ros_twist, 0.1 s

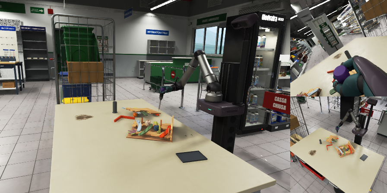R 353 -344 211, 71 62 -34, 69 -72 13, 2, tips 16 40 123, 23 57 124, 7 57 124, -10 43 56, -22 41 51. Base. Camera 1198 1263 573, -38 -90 -22, -92 38 3

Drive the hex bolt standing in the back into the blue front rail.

twist: {linear: {x: 0.003, y: -0.001, z: 0.005}, angular: {x: 0.00, y: 0.00, z: 0.00}}
gripper: {position: 0.000}
thumb: {thumb_x: 0.000, thumb_y: 0.000, thumb_z: 0.000}
index: {index_x: 0.000, index_y: 0.000, index_z: 0.000}
middle: {middle_x: 0.000, middle_y: 0.000, middle_z: 0.000}
ring: {ring_x: 0.000, ring_y: 0.000, ring_z: 0.000}
little: {little_x: 0.000, little_y: 0.000, little_z: 0.000}
cmd_vel: {linear: {x: 0.000, y: 0.000}, angular: {z: 0.00}}
